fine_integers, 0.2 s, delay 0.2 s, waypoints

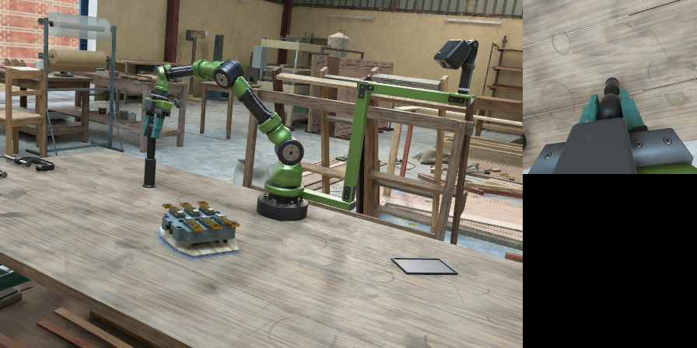R 129 -490 194, 24 -1 -97, -6 -100 0, 35. Camera 1481 820 532, -83 -51 -23, -54 83 10
12916,-49008,19350,31122,-1003,3875,3543

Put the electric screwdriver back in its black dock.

12907,-48978,19080,30993,-947,4007,5643
